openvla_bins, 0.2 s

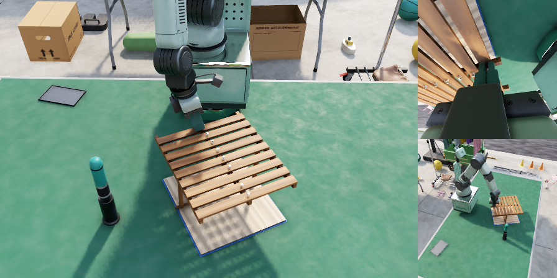R -29 -41 1108, 25 66 71, -27 -66 70, 6. Camera 910, 0 -73 -68

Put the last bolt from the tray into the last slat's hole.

128 128 128 128 128 128 59
